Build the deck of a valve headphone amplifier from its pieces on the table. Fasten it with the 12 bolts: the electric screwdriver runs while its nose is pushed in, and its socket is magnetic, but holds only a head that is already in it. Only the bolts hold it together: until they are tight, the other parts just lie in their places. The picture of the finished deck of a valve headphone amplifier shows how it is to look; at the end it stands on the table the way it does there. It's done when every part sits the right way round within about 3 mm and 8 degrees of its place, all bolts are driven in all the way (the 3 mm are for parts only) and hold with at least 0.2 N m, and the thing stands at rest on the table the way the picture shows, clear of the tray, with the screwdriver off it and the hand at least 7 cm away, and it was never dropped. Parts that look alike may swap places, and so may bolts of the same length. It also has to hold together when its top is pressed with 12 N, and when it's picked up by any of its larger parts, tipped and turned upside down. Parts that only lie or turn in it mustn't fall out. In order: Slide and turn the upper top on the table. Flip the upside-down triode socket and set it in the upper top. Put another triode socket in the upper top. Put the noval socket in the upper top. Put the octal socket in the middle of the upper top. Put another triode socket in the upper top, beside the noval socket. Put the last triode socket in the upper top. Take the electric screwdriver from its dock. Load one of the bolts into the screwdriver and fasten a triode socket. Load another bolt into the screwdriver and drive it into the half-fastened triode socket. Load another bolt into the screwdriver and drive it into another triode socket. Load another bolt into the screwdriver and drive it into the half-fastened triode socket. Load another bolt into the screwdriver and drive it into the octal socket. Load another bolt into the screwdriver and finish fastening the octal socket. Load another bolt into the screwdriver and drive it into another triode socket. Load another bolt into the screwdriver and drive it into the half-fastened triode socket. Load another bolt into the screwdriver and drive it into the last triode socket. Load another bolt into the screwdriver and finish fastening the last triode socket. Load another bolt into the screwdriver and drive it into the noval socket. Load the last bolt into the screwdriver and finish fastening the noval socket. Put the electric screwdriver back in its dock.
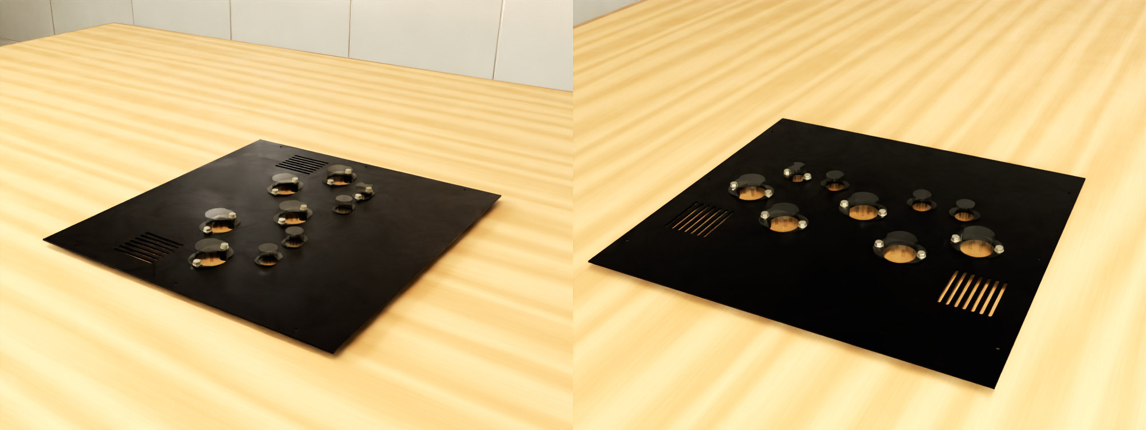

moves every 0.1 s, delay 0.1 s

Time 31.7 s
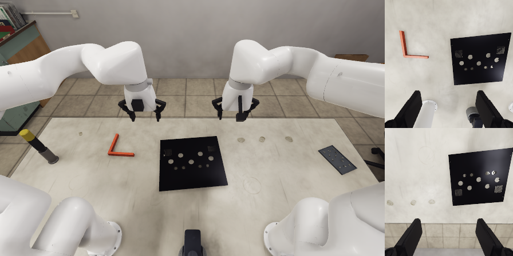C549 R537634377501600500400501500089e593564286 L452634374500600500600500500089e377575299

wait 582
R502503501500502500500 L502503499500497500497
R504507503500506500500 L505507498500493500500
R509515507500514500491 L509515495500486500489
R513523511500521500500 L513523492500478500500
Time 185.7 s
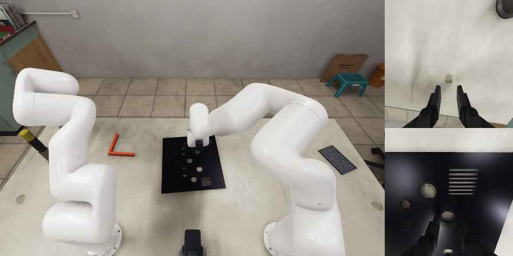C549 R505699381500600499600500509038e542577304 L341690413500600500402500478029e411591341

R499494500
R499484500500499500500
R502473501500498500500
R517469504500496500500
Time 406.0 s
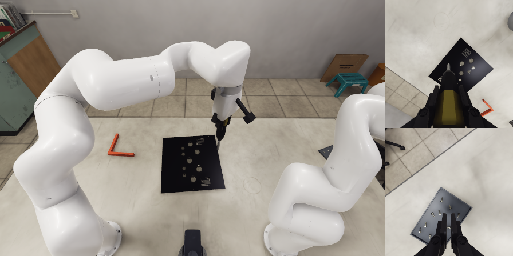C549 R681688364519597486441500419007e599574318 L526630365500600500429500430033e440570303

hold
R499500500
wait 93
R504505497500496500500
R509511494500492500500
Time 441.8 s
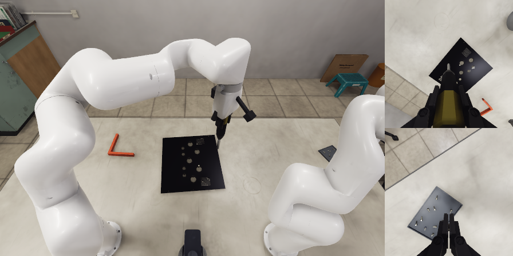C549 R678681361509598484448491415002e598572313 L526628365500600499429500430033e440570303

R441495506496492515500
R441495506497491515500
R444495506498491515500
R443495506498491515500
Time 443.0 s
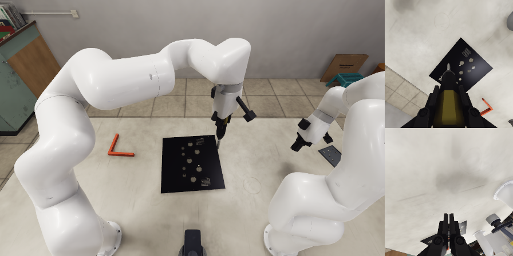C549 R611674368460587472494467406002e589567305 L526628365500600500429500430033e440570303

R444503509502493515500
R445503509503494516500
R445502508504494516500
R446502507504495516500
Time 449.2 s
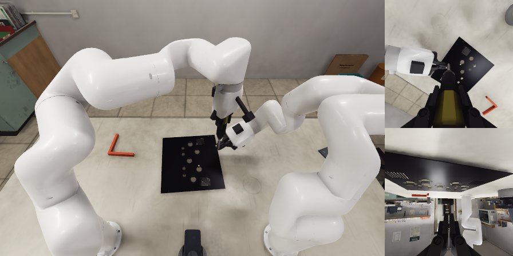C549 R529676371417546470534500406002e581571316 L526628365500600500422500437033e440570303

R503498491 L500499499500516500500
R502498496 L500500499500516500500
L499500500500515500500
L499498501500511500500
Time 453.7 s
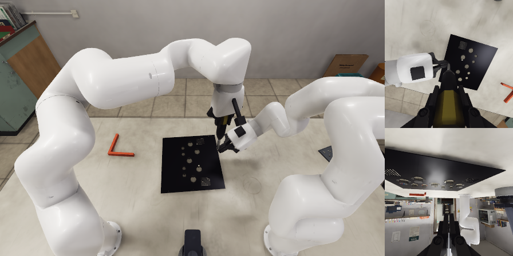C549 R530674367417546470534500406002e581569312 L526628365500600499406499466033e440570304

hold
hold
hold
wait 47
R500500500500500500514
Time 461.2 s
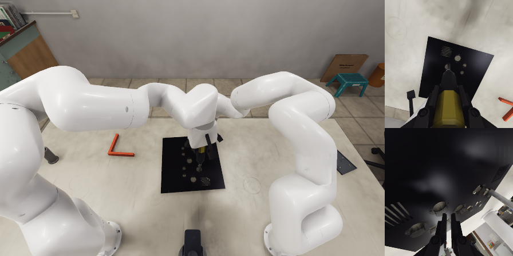C549 R501694382461579453506451413007e561584331 L507655352500600499406499466033e425564290

R500508497 L500499500
R500509496
hold
hold
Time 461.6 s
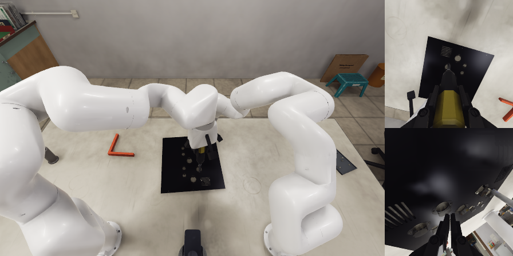C549 R501695383460579454506452412006e561584331 L507655352500600500406499466033e425564290

hold
hold
hold
hold
hold
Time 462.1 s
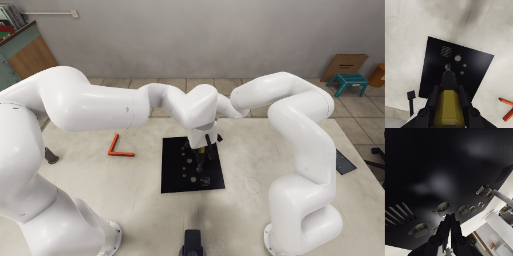C549 R501695383460579454506452412006e561584331 L507655352500600500406499466033e425564290

hold
hold
hold
hold
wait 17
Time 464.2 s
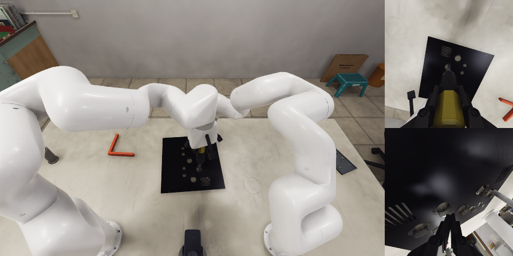C549 R501695383460579454506452412006e561584331 L507655352500600500406499466033e425564290

hold
hold
hold
hold
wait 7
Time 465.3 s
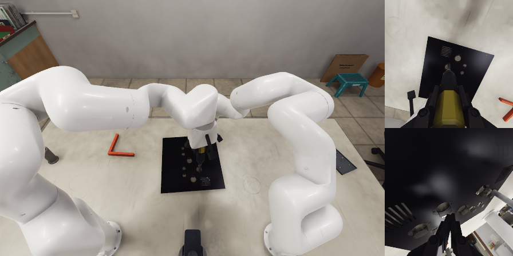C549 R501695382460579454506452412006e561584331 L507655352500600500406499466033e425564290

hold
hold
hold
hold
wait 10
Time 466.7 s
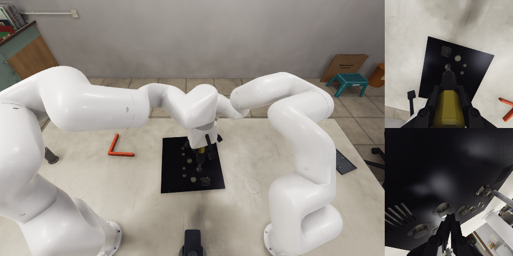C549 R501695382460579454506452412006e561584331 L507655352500600500406499466033e425564290

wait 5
L500500500
L500501500
L499502500
hold
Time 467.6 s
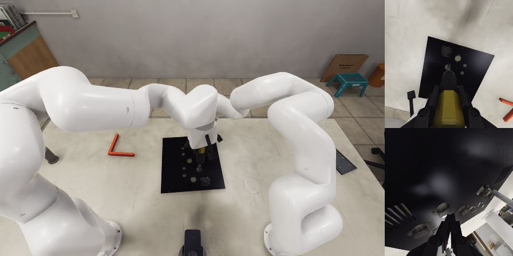C549 R501695382460579454506452412006e561584331 L507656352500600500406499466033e425564290

hold
hold
hold
hold
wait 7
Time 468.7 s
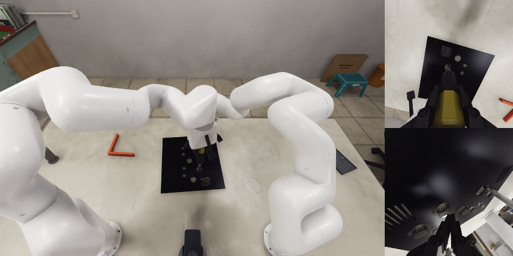C549 R501695382460579454506452412006e561584331 L506656352500600500406500466033e425564290

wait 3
L500500500
L500501500
L500501500
hold
hold
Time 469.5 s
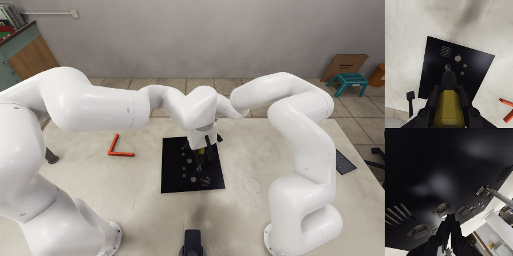C549 R501695382460579454506452412006e561585331 L506657352500600500406500466033e426564291

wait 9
L500500500
L500501500
L500503500
hold
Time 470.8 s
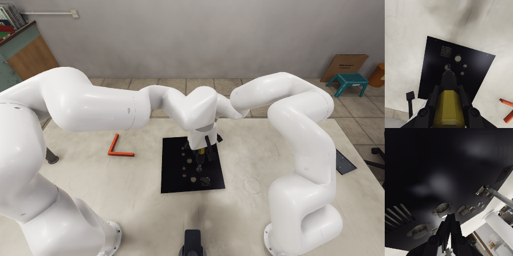C549 R501695382460579454506452412006e561584331 L506657353500600500406500466033e426564291

hold
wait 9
L500500500
L500502500
L500503500
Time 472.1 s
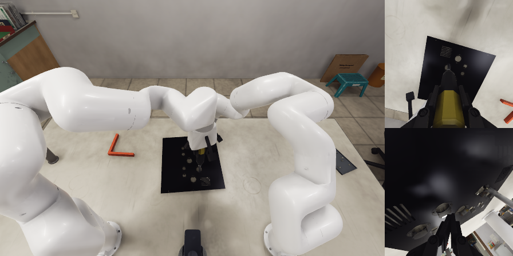C549 R501695382460579454506452412006e561585331 L506658353500600500406500466033e426564291

L500505500
hold
L499505499
L499505499
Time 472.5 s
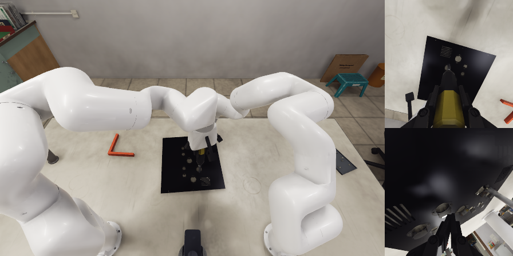C549 R501695382460579454506452412006e561584331 L507658353499600499406499466033e426564291

hold
L500505500
hold
L499505500
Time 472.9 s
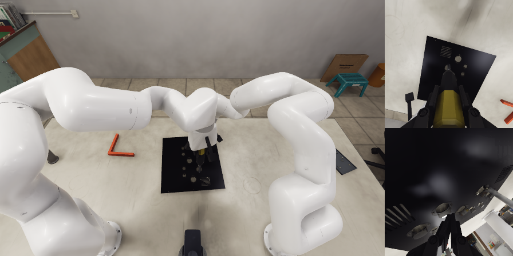C549 R501695382460579454506452412006e561585331 L507659353499600499406499466033e426564291

L499505499
L499506499
hold
hold
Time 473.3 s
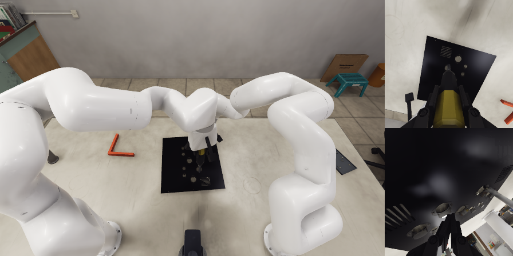C549 R501695382460579454506452412006e561585331 L507659353499600499406499466033e426564291

hold
L499506500
hold
hold
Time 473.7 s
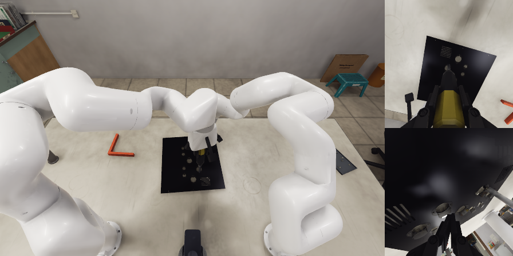C549 R501695382460579454506452412006e561584331 L507659353499600499406499466033e426564292

L499506499
hold
hold
hold
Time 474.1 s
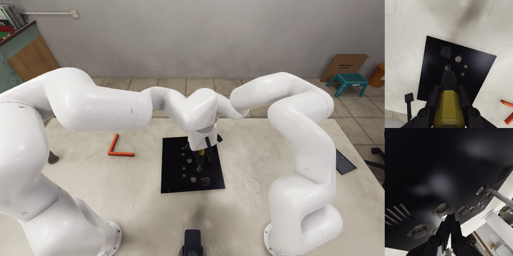C549 R501695382460579454506452412006e561584331 L507659353499600499406499466033e427564292

L499506499
hold
hold
hold
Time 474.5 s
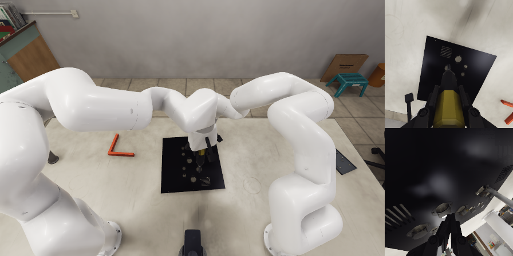C549 R501695382460579454506452412006e561584331 L507659353499600499406499466033e427564292

L499506499
hold
hold
L499507499
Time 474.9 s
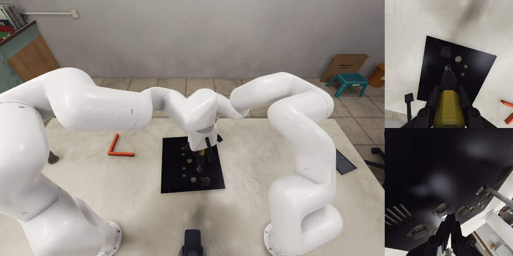C549 R501695382460579454506452412006e561584331 L507659353499600499406499466033e427564292

hold
hold
L499506499
hold
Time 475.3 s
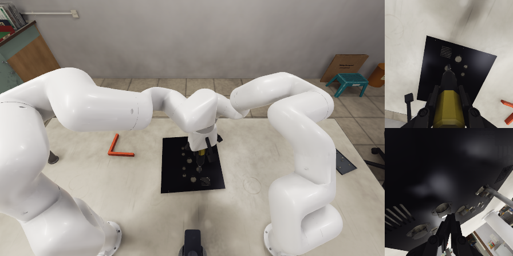C549 R501695382460579454506452412006e561584331 L507660353499600499406499466033e427564292

hold
hold
L499506499
hold
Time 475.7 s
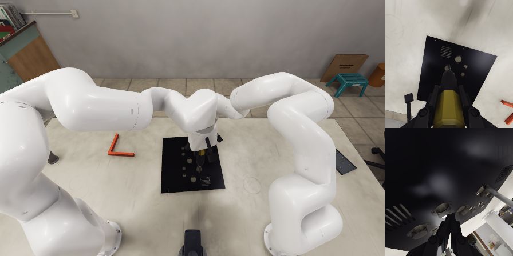C549 R501695382460579454506452412006e561584331 L507660353499600499406499466033e427564292

hold
hold
hold
hold
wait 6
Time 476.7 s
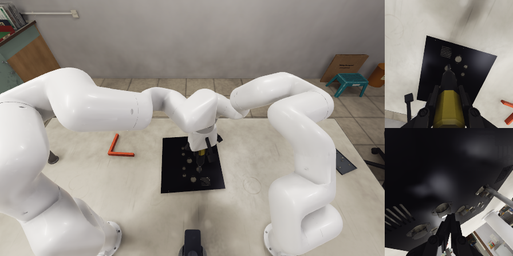C549 R501695382460579454506452412006e561584331 L507660353499600499406499466033e427564292

L499505499
L499501499
L499497499
L499495499
L499495500
hold
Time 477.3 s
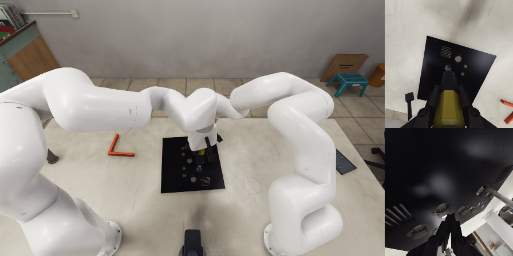C549 R501695382460579454506452413006e561585331 L506659352500600500406500466033e426564291

hold
L500497500
hold
hold
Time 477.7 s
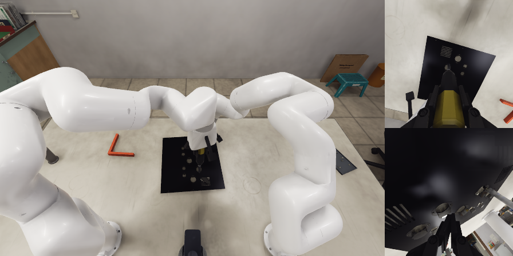C549 R501695382460579454506452413006e561585331 L506658352500600499406499466033e426564291

hold
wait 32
R501501496 L500495500
R501495496 L500489500
R505489497 L502484502
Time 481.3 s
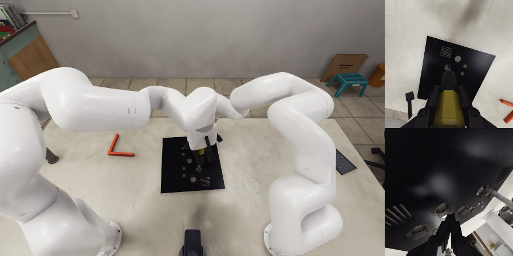C549 R501695382460579453506452413006e561584331 L506658352499600499406499466033e426564291

R510484501501500499500 L504485503500499500500
R525484502502501497500 L507486505500497500500
R538487499502501495500 L511485507500495500500
R550490499503501495500 L513484509500493500500
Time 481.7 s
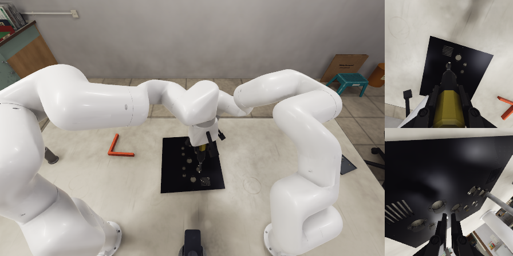C549 R506690381462580454505452412008e563581328 L508652353500600499407500464033e426564291

R555490499504501494500 L512486508500493500500
R557493498503501494500 L510486507500493500500
R556494497503501494500 L509487506500493500500
R560496496503501494500 L510487506500493500500
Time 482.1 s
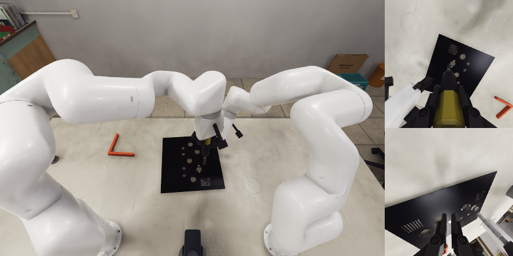C549 R527686381467585459500457410008e569574320 L512646357500600499411500455033e429565294

R557497496503501494500 L509489505500493500500
R557500495503501494500 L509489505501492500500
R557501496503501494500 L508488506501492500500
R558501495503500494500 L509488506500492500500
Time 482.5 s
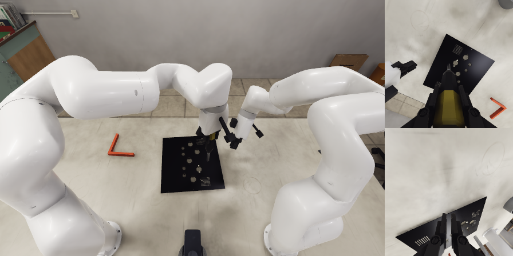C549 R550685379474589463495461408008e575570314 L516642359500600500416500446033e431565296

R557500496503500494500 L510486507500492500500
R555501498504501494500 L511487507500492500500
R554504499504501495500 L511486507500493500500
R555506498503501495500 L512485508500494500500
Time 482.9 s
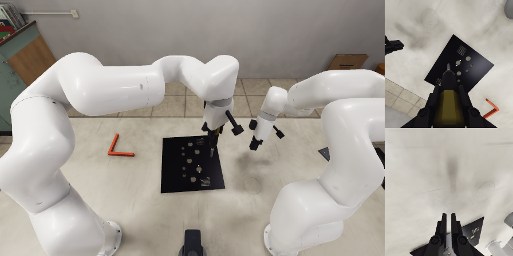C549 R574685378480593468491466406008e579568309 L520637362500600500423500437033e434567299

R556505497503501494500 L512484508500494500500
R557505497504501494500 L511486507500495500500
R558503497504501494500 L509489505
R559501497505502494500 L506493502500499500500
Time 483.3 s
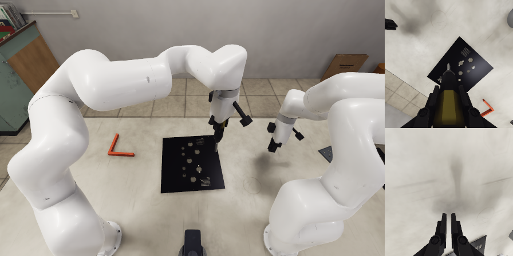C549 R597688376487595473488471405008e583568309 L525631365500600500428500430033e438569303

R558502496505501494500
R558501495504501493500
R555499494504501493500
R554496494505502493500
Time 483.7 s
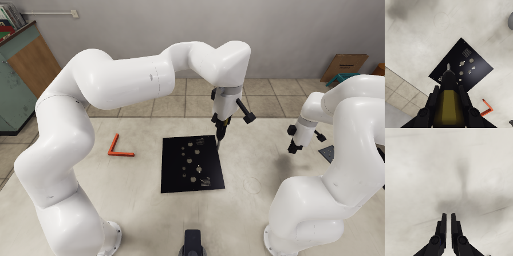C549 R621688375494598479484478404008e586568309 L526630365500600500429500430033e439570304

R556496493505502492500
R554496494505501492500
R556495494504501492500
R560494493505502492500
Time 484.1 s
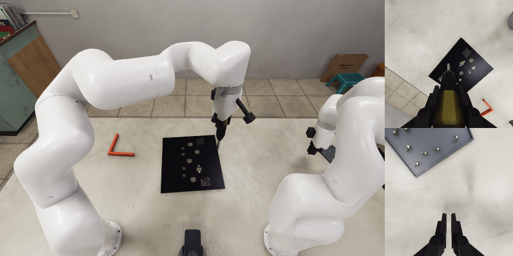C549 R643687372503599485480486403008e589568309 L526630365500600500429500430033e439570304

R557496495505501493500
R557499494504501493500
R557501495504501492500
R545505496504500493500
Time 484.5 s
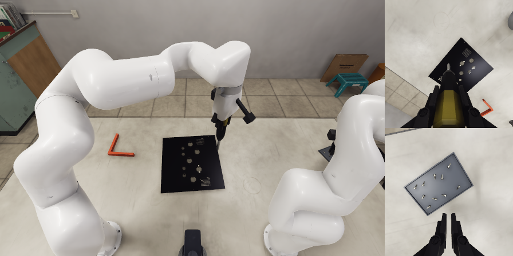C549 R667685370513599491477494403008e594570313 L526630365500600500429500430033e439570304

R530509497503500495500
R516508500
hold
R501500501
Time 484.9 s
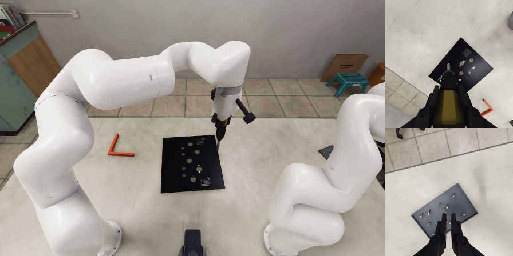C549 R681688368520598495476499403008e598574317 L526630365500600500429500430033e439570304

hold
hold
hold
hold
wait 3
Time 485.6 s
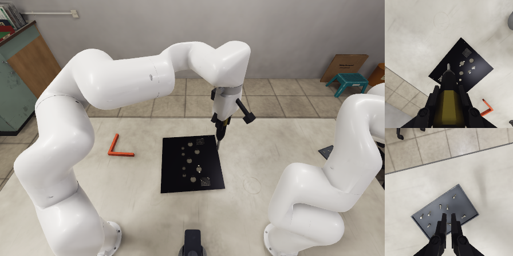C549 R681688368520598495477500403008e598574317 L526630365500600500429500430033e439570304

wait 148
R500500500500500500503
R504504500500500500503
R511511500500500500491
R515517499
R516517499
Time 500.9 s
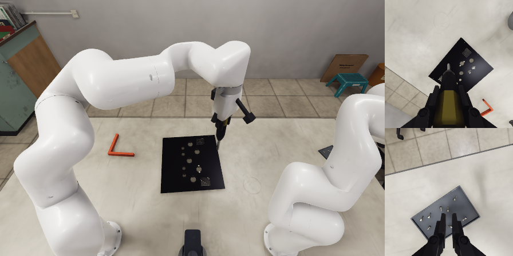C549 R683690369520598495477500403011e600575319 L526630365500600500429500430033e439570304

R510515499
R505514500
R500510500
R500505500
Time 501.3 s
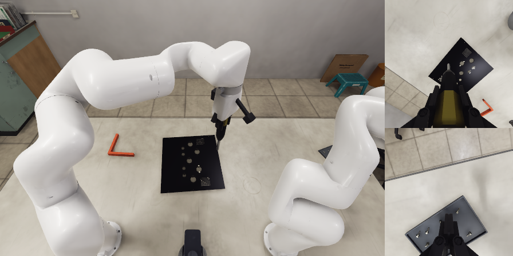C549 R687697368520598495477500403000e604579323 L526630365500600500429500430033e439570304

hold
hold
R500499500
hold
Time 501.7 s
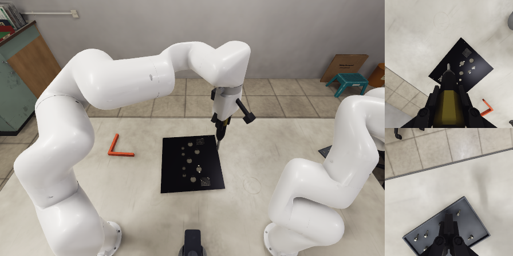C549 R687698368520598495477500403000e604580324 L526630365500600500429500430033e439570304

hold
R500502499
R500503499
hold
hold
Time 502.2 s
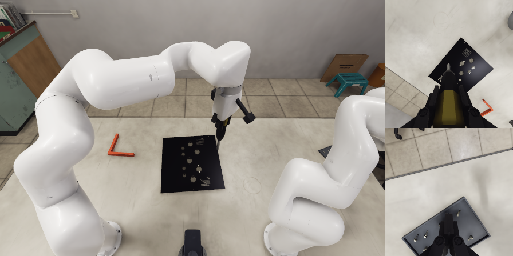C549 R687699368520598495477500403000e604580324 L526630365500600500429500430033e439570304

hold
hold
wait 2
R495500501
R482500504
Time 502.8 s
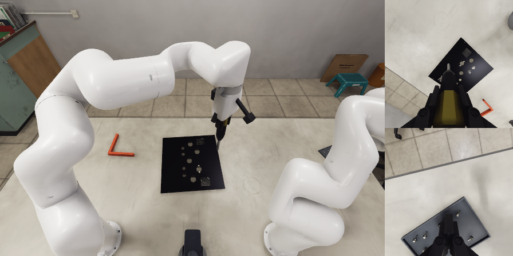C549 R687699368520598495477500403000e604580324 L526630365500600500429500430033e439570304

R472500507
R477501506
R491500501
R499500499500500500500
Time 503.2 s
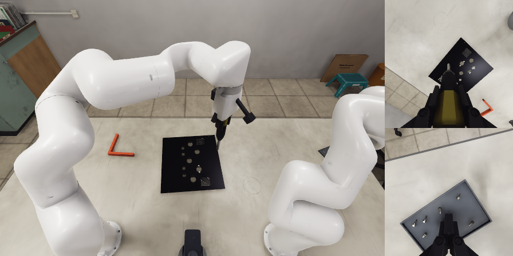C549 R679699370520598495477500403000e600578323 L526630365500600500429500430033e439570304

hold
hold
hold
hold
